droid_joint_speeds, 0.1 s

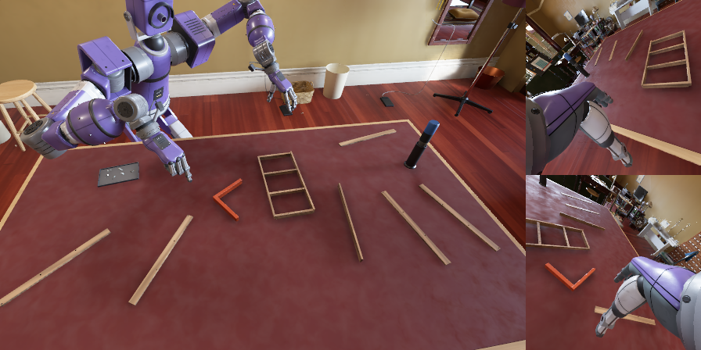R joints 92 70 -42 121 64 -83 42, 514 -288 186, 0 0 -100, 100 2 0, 62, tips 15 -6 125, 15 97 126, 6 44 75, -10 40 66. L joints -2 118 26 123 68 -46 65, 509 278 143, -1 0 -100, -100 1 1, 96, tips 15 12 123, 21 -106 124, 4 -106 125, -13 -107 122. Torso joints 324. Base. Camera 1064 -596 789, -40 55 -73, 80 60 2

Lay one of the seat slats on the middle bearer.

[-0.28, 0.16, -0.01, -0.40, 0.09, 0.55, -0.57, 0.49, 0.000, 0.000, 0.000, 0.000, -0.008, -0.017, 0.000, 0.000, 0.000, 0.000, 0.000, 0.000, 0.00, 0.00, 0.00, 0.00, 0.00, 0.00, 0.00, 0.00, 0.000, 0.000, 0.000, 0.000, 0.000, 0.000, 0.000, 0.000, 0.000, 0.000, 0.000, 0.000, 0.000, 0.000, 0.000, 0.00]
